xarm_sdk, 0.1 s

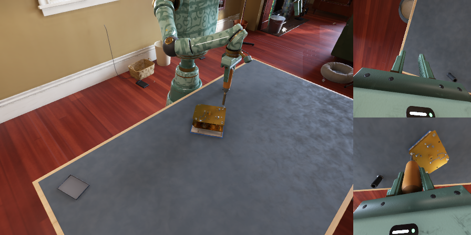R 517 -239 286, 0 1 -100, 13 -99 -1, 37. L 485 437 442, 30 14 -94, 10 -99 -12, 33. Base. Camera 1026 -1047 866, -54 50 -68, 68 74 0
right.set_servo_cartesian([516.6, -238.5, 286.5, -179.4, 0.2, 7.7])
right.set_gripper_position(285)
left.set_servo_cartesian([485.3, 437.4, 441.9, -173.0, -18.2, 3.3])
left.set_gripper_position(252)
base.move(0.0, 0.0, 0.0)

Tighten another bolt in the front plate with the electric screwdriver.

right.set_servo_cartesian([519.3, -237.7, 284.4, -179.4, 0.3, 7.7])
right.set_gripper_position(206)
left.set_servo_cartesian([485.0, 437.7, 442.0, -173.0, -18.2, 3.3])
base.move(0.0, 0.1, 0.0)
